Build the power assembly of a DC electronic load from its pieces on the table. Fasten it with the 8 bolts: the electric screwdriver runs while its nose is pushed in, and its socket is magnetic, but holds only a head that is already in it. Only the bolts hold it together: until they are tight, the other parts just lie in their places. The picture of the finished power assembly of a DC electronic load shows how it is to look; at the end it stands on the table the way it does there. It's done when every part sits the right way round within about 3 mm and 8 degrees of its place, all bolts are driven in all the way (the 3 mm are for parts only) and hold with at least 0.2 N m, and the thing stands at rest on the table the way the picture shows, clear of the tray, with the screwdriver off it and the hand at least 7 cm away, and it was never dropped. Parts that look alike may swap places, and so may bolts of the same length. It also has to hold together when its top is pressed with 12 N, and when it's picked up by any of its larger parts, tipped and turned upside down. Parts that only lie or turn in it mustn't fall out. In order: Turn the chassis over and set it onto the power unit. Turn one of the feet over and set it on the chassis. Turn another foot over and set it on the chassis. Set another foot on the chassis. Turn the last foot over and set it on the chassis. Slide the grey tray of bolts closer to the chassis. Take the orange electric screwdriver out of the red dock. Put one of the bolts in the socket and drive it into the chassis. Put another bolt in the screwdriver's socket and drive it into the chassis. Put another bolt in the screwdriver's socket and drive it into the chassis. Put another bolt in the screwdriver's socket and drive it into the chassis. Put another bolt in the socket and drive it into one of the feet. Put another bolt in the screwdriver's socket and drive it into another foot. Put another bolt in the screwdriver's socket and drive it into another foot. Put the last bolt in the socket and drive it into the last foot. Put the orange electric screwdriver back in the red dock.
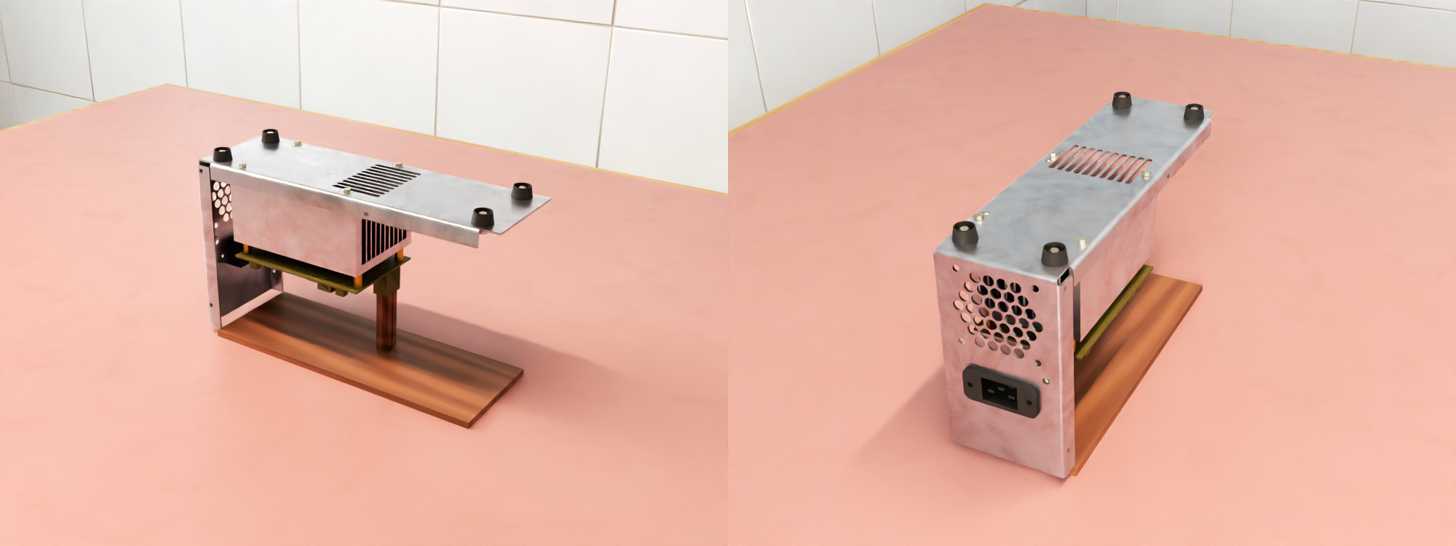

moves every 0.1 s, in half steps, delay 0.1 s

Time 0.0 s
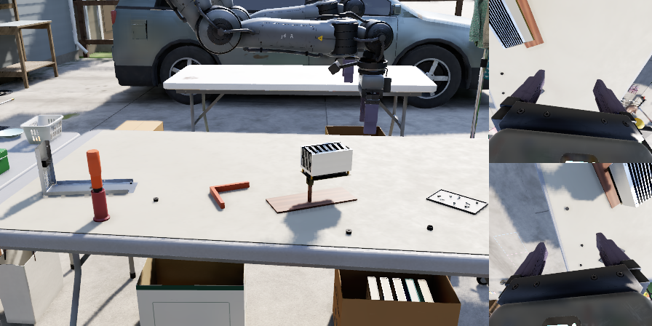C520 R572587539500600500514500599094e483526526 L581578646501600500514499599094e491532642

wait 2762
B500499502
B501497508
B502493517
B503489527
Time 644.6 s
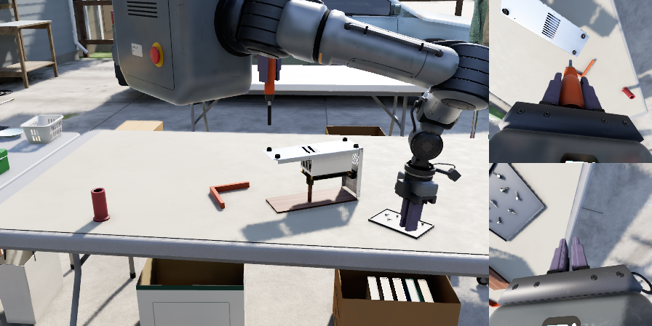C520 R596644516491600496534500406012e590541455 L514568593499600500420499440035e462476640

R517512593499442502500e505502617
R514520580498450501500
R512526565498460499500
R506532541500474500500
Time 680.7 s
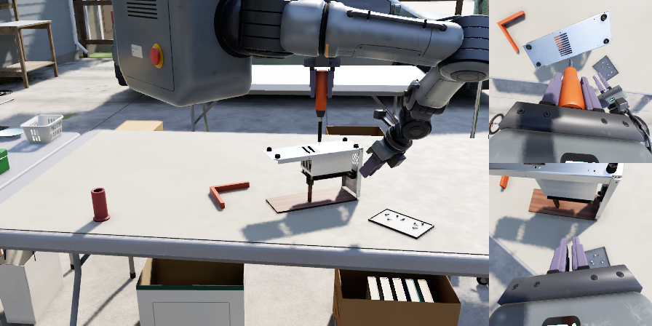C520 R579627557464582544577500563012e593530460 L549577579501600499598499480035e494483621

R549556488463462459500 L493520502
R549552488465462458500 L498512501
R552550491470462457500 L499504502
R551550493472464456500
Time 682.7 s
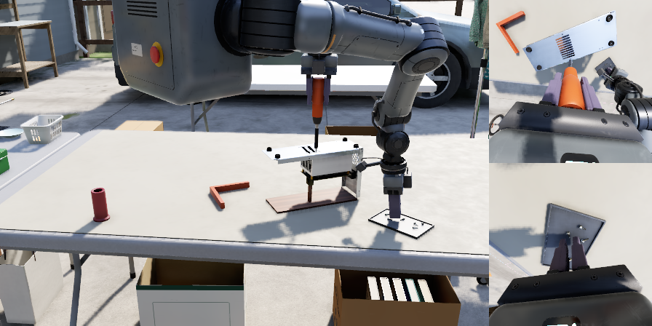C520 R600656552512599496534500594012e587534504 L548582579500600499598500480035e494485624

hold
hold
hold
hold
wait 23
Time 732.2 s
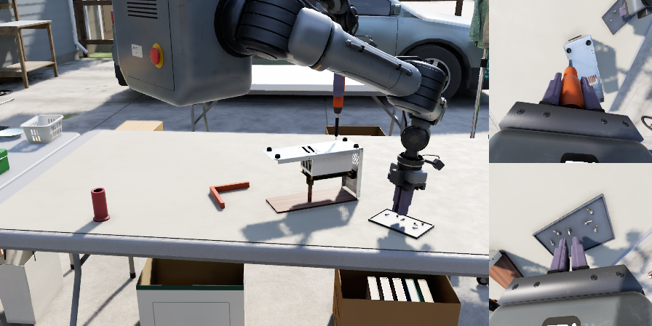C520 R602655552488599495540500408011e583554496 L566582606499600499477499403035e497482617

R502510501 L500498500
hold
hold
R502500501
hold
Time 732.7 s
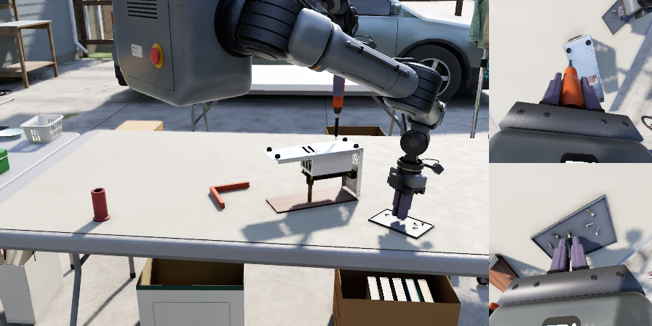C520 R602656552488599495540500409011e583555496 L566582606499600499477499403035e497482617

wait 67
L502500501
L506502502
L506502502
L502502501
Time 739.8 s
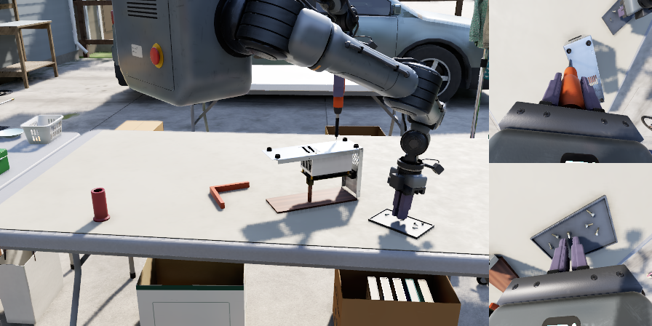C520 R603656552489599495540500409011e583555496 L567582606499600499477499403035e498482617

L500504500
L500504500
L502502499
L504500499
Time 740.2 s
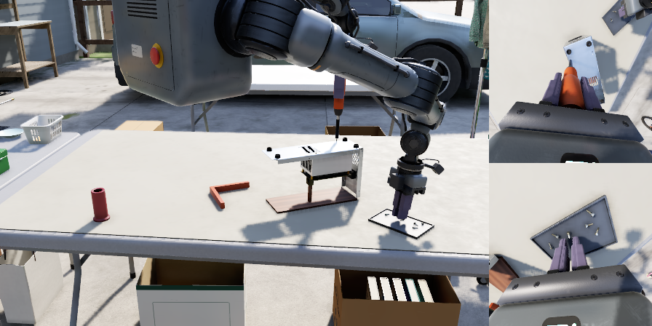C520 R603656552489599495540500409011e583555496 L567583606499600499477499403035e498483617

L504498501
L501498502
L499498504
L496498501
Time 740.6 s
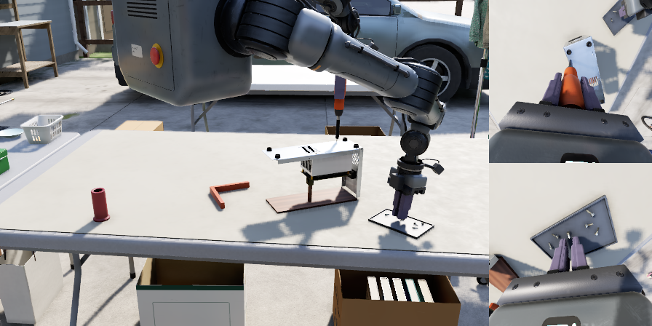C520 R603656552489599495540500409011e583555496 L567584606499600499477499403035e499483617

L496496499
L499496496
L501498496
L503500497
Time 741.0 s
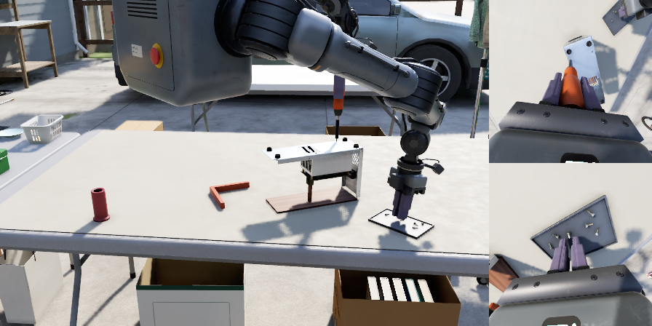C520 R603656552489599495540500409011e583555496 L567583606500600499477499403035e498483617

hold
L502500501
L501498502
hold
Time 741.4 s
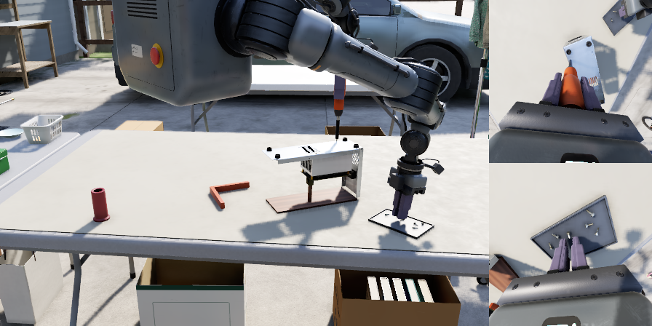C520 R603656552489599495540500409011e583555496 L567584606499600499477499403035e499483617

hold
hold
hold
hold
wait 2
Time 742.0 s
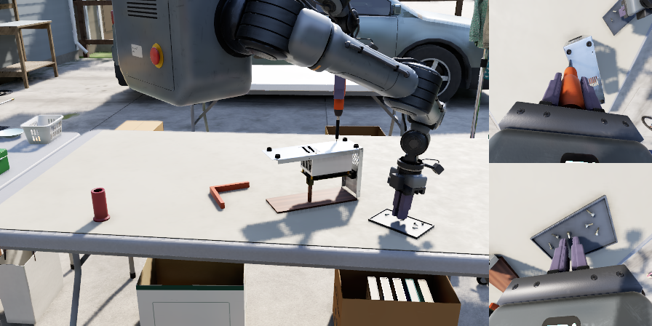C520 R603656552489599495540500409011e583555496 L567584606499600499477499403035e498483617

hold
hold
hold
hold
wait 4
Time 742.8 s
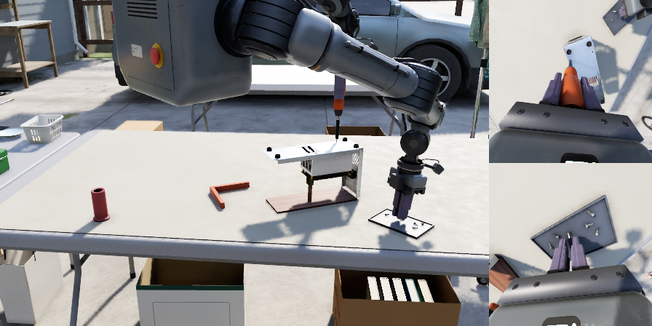C520 R603656552489599495540500409011e583555496 L567584606499600499477499403035e498483617

L500500500
L500502500
L501506498
L500506500
L500506500
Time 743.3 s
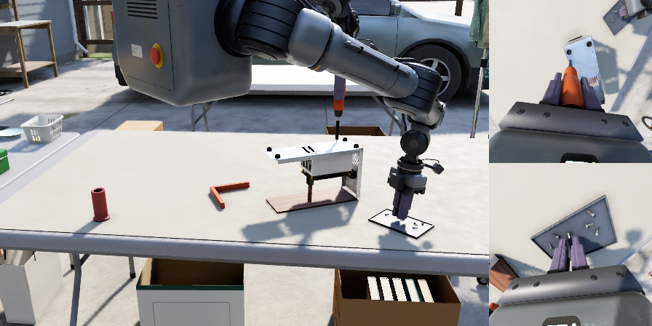C520 R603656552489599495540500409011e583555496 L567584606499600499477499403035e499484617

L500508500
L501512498
hold
L500510500
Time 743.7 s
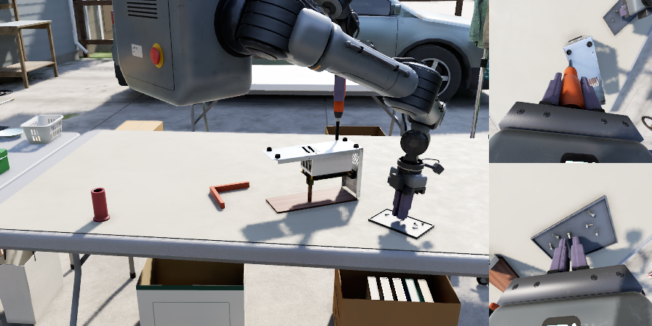C520 R603656552489599495540500409011e583555496 L567585606499600499477499403035e499484617

hold
hold
hold
hold
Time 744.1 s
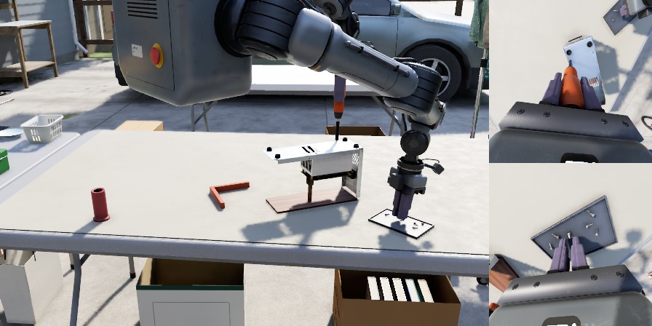C520 R603656552489599495540500409011e583555496 L567586606499600499477499403035e499485617

hold
hold
L500510500
hold
